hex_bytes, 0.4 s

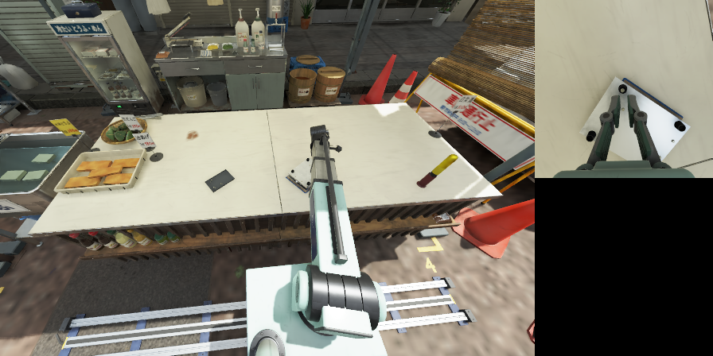R 310 765 677, 28 96 -7, -20 -1 -98, 12. Base. Head -5 52. Camera 852, 0 79 61, 100 0 0

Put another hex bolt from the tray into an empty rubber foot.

4B890166C7C392A21FC7F800800800800800
